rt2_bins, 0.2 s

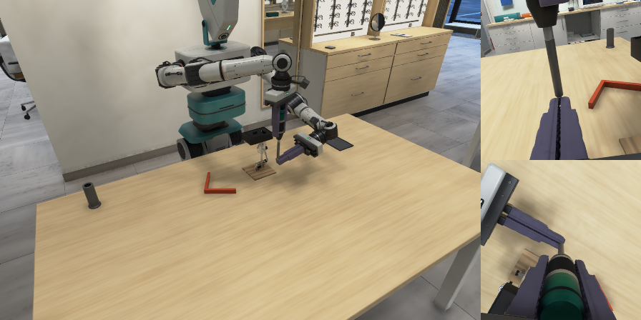R 560 -30 268, 0 -1 -100, 31 -95 1, 34. L 564 -20 138, -8 -97 -24, -100 9 0, 2. Base. Camera 1342 -708 784, -71 46 -53, 56 83 -3

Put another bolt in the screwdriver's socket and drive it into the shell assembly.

0 128 128 129 128 128 98 207 128 128 128 128 128 128 254 128 128 128
